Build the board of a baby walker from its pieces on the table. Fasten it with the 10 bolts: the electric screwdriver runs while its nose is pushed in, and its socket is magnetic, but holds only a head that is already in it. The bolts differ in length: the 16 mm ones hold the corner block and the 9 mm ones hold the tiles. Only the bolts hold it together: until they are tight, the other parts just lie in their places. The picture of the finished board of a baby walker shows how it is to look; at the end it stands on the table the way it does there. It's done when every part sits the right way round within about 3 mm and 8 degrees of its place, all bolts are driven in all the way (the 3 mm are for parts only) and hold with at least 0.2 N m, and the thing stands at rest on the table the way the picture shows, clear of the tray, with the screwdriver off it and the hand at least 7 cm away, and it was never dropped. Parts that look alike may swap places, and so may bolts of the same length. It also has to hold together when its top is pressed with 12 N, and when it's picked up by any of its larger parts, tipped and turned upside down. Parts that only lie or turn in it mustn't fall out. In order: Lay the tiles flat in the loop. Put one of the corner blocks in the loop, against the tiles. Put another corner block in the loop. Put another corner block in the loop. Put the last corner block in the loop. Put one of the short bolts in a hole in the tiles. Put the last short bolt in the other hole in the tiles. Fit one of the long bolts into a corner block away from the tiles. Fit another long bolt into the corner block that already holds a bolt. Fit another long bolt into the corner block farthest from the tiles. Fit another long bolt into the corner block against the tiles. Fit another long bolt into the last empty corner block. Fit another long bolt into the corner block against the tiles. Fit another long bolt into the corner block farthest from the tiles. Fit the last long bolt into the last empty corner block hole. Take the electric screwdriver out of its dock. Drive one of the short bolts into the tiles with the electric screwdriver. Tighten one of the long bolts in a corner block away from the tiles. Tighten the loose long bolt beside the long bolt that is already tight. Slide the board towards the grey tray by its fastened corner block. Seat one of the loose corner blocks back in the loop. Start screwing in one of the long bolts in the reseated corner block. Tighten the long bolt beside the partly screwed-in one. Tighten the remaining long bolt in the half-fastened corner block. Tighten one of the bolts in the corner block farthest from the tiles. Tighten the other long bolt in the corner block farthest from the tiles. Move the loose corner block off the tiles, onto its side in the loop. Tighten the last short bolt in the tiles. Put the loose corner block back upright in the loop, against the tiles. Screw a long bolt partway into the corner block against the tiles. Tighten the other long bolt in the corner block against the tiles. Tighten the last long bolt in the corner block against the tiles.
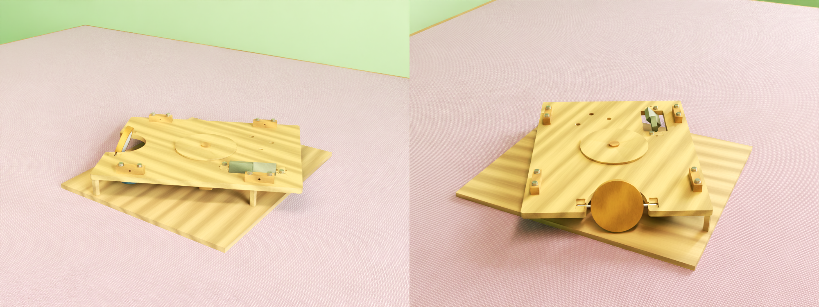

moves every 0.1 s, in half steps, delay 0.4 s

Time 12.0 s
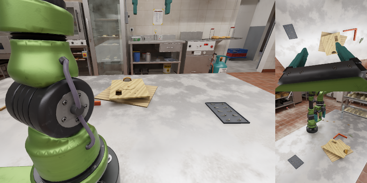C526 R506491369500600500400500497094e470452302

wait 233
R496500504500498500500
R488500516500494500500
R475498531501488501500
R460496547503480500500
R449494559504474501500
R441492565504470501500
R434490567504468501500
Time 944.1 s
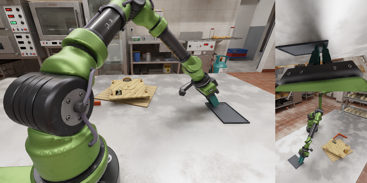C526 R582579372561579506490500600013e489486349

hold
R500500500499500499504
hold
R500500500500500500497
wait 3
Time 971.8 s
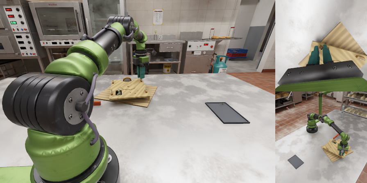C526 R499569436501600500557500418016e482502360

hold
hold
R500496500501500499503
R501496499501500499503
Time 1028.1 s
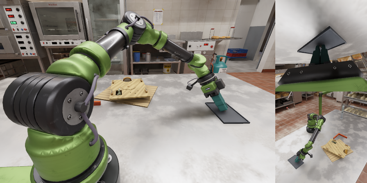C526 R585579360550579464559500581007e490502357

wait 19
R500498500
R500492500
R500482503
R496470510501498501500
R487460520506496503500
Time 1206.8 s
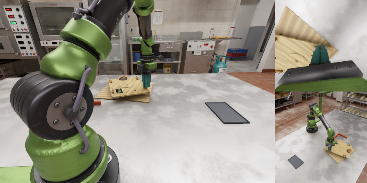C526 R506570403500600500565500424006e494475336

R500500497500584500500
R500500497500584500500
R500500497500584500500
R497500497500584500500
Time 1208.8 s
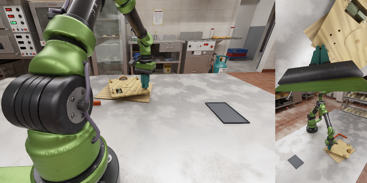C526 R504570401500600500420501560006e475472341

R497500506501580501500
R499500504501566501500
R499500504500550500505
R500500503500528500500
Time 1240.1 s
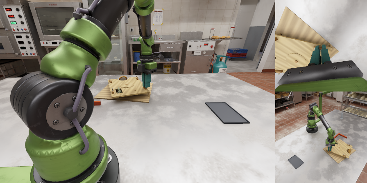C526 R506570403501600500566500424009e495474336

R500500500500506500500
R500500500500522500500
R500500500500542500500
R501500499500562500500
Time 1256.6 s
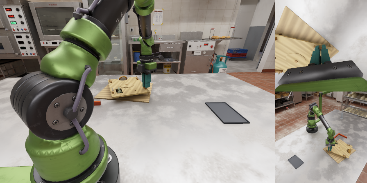C526 R506570403500600501566500425009e495474336

R500500500499508501500
R501500499500524500500
R501500499500544500500
R503500497500562500500
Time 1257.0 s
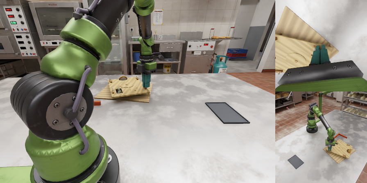C526 R506570403501600501566500425006e495474336

R503500497500574500500
R503500497500576500500
R503500497500576500500
R503500497500578500500
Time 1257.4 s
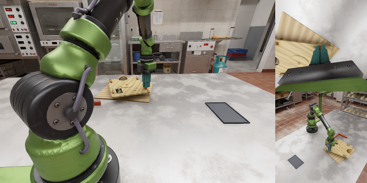C526 R506570403500600500552500414006e494474336

R503500497499578499500
R501500496500578497500
R501500496501578499500
R501500496500578500500
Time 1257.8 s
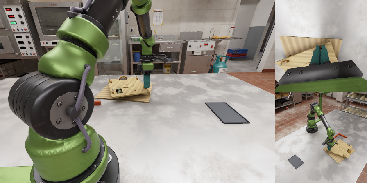C526 R506570402500600500499500400006e491473337

R501500496499578499500
R500500497499578499500
R498500496500576500500
R497500497500576500500
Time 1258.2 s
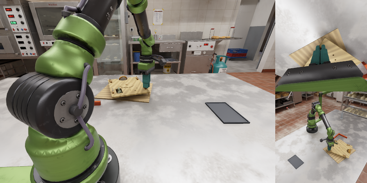C526 R506570402500600501445501417006e487472338

R496500496499578499500
R496500496499578499500
R496500499500578500500
R497500500500578500500
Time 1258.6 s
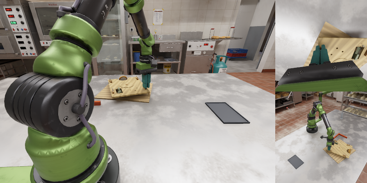C526 R505570401500600500408500460006e483471339

R496500502500578500500
R496502502500578500500
R496502502500576500500
R496502502500576500500
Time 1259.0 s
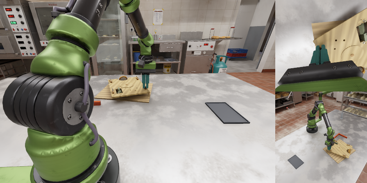C526 R505570401501600500401500516006e479471340

R496502502500578500500
R494502503500578500500
R494502503500578503500
R496502504500576503500
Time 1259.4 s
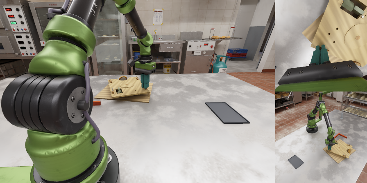C526 R504570401501600500426501567006e474472342

R496502504500568500500
R497502503500554500500
R496502502501534501505
R496502502501514501500
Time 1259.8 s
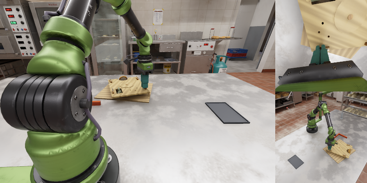C526 R503570402501600500474500597006e470473344

hold
hold
R501500499500492500500
R501498499500476500500
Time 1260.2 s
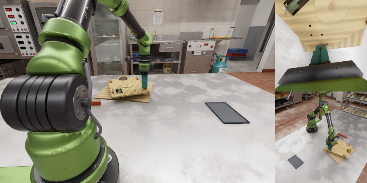C526 R503570402501600500514500599006e467474345

R501498499500456500500
R503498497500438500500
R503500497500426500500
R503500497499422499500
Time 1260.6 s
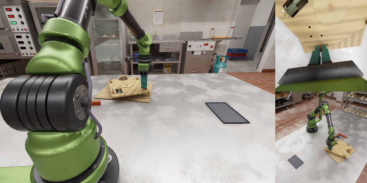C526 R503571402500600500514500599011e467474345

R503500497499422499500
R503498497500422500500
R503500497500422500500
R501500499500424500500
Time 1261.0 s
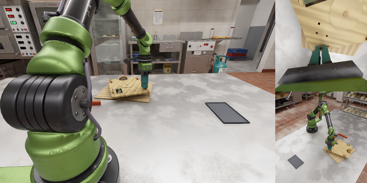C526 R503570402500600500479500598011e470473344

R503500500499424501500
R504500498500422500500
R504500498500422500500
R504500498500422500500
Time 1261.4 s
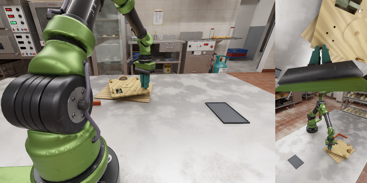C526 R504570401501600500424500565011e475472342

R503500500499422499500
R504500501499422499500
R504500501500424500500
R506502503500424500500
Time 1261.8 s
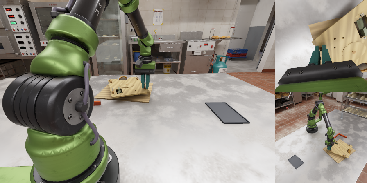C526 R504570401500600500401500514011e479471340

R504502501500422500500
R503500503500422500500
R503500503500422500500
R502500504500422500500
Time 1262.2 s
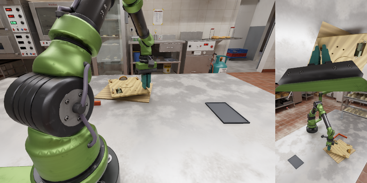C526 R505570401501600500409500458011e483472339

R500500503500424500500
R500500503500424500500
R500500503500422500500
R499500504500422500500
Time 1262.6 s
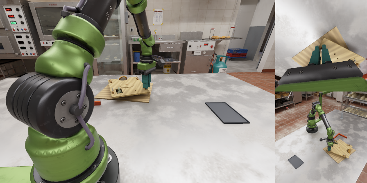C526 R506571402501600500447501415011e487472338

R499498504500422500500
R500498503500422500500
R499500504500432500500
R499502504500448500500
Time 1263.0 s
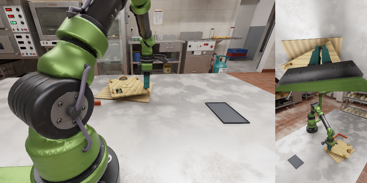C526 R506571402500600500501500400011e491473337

R497500503500466500500
hold
R499500501500496500500
hold
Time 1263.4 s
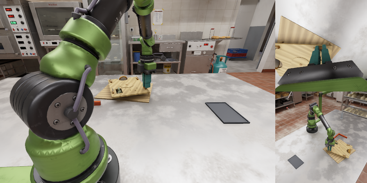C526 R506570403500600500553500415011e494474336

hold
hold
hold
hold
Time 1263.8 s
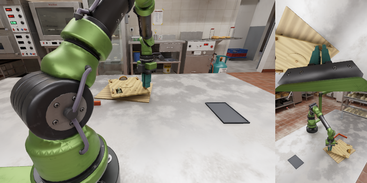C526 R506570403500600500566500425011e495475336

hold
hold
hold
hold
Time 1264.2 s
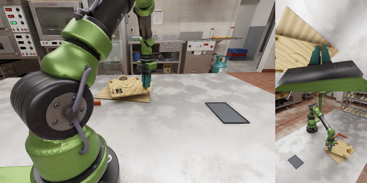C526 R506570403500600500566500425011e495475336

hold
hold
hold
hold
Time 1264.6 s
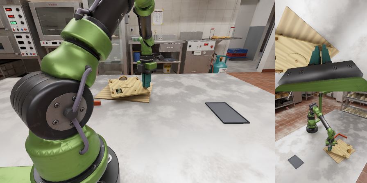C526 R506570403500600500566500425011e495475336

R500500500500500500497
hold
hold
R499500501500500500508
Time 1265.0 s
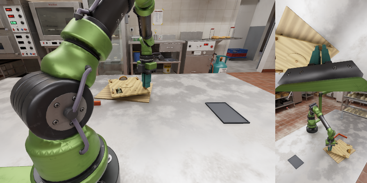C526 R506570403500600500566500425011e495475336

R497500500500500500497
hold
R499502501500500500497
hold
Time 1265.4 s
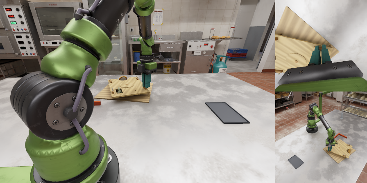C526 R506570403500600500566500425007e495475336

R499500501501506501500
R500500500501520501500
R499500499500536500500
R500502497500556500500
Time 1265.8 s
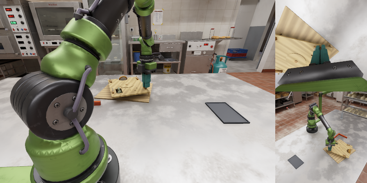C526 R506570403501600500566500425006e495475336

R500502497500572500500
R500500497500578500500
R498500496500578500500
R500500494501578501500
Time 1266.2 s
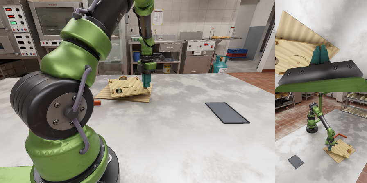C526 R506570403500600500555500416006e494475336

R500500494500578500500
R498500496500578500500
R498500496500578500500
R498500496500578500500
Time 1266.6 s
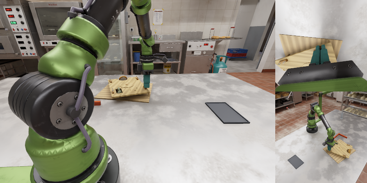C526 R506570402501600500511500401006e491473337

R497500497500578500500
R497500497500578500500
R497500497499576501500
R497500497499576501500
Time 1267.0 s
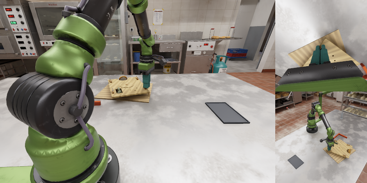C526 R506570401501600500448501414006e487472338

R497500500500578500500
R496500499500578500500
R496500499500578500500
R497500500500578500500
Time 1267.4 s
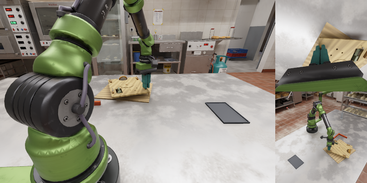C526 R505570401501600500410500456006e483472339

R497502500500578500500
R497502500500576500500
R497502503500576500500
R497500503500578500500
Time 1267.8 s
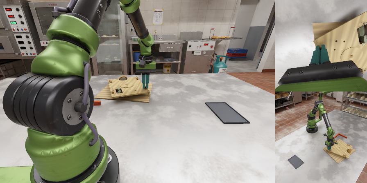C526 R504570401500600500401500512006e479471340

R497500503500578500500
R499500504500578500500
R499500504500578500500
R499500504500576500500
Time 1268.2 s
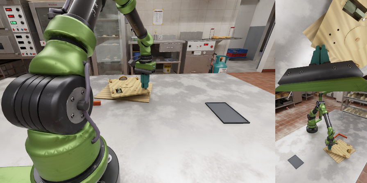C526 R504570401500600500423500564006e475472342

R500500506501572499500
R502500504501558499500
R500500503500540500505
R501500501500520500500
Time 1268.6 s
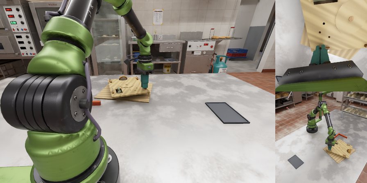C526 R503570402500600500470500595006e471473344

hold
hold
R500500500500496500500
R500500500500482500500
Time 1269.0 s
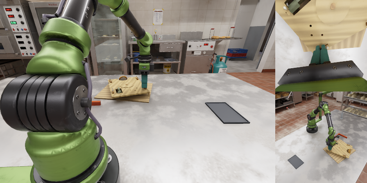C526 R503570402500600500513500599006e468474345

R499500499500462500500
R500500497500442500500
R501500496500428500500
R503500494500424500500
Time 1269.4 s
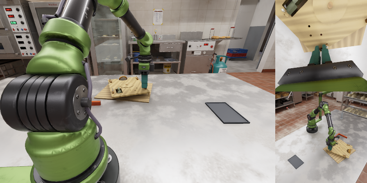C526 R503570402500600500515500599011e467474345

R501500496500424500500
R501500496500422500500
R503500497500422500500
R504500496500422500500
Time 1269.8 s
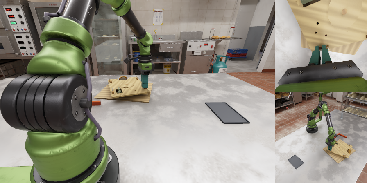C526 R503570402500600500476500597011e470473344

R504500498500422500500
R504500498500422500500
R503500500500424500500
R503500500499424499500
